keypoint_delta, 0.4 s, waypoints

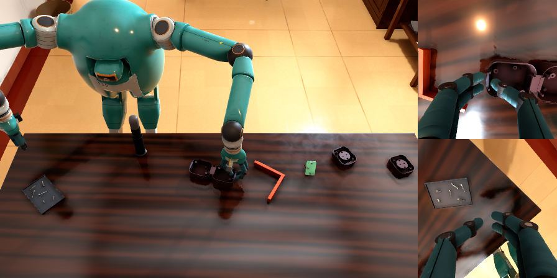R -685 1021 812, 0 100 0, -68 1 73, 14, tips 0 -16 145, 12 15 146, -12 15 147. L 108 1122 753, 10 99 -5, -95 11 30, 11, tips 0 15 146, 12 -14 147, -12 -14 147. Base. Camera 1935, 1 77 64, 100 -1 0

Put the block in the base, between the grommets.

R500500500497500503503500496t500500500i500500500m500500500 L500463500504499499496500501t500499500i500500500m500500500 B500500500
